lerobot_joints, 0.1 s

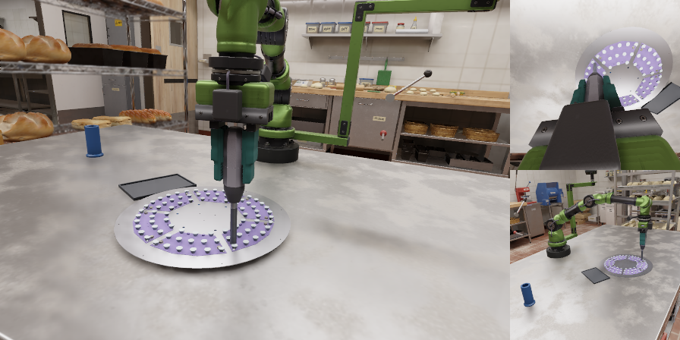R joints -14 57 -1 41 -29 100 -28, 567 138 130, -1 1 -100, 18 -98 -1, 30. Camera 933 319 263, -88 -36 -30, -39 92 5
{"j1.pos": -13.9, "j2.pos": 57.0, "j3.pos": -1.2, "j4.pos": 40.8, "j5.pos": -29.3, "j6.pos": 99.6, "j7.pos": -28.2, "grip.pos": 32}

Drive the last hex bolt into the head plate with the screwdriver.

{"j1.pos": -14.0, "j2.pos": 57.1, "j3.pos": -1.2, "j4.pos": 41.2, "j5.pos": -29.2, "j6.pos": 98.8, "j7.pos": -27.8, "grip.pos": 1}
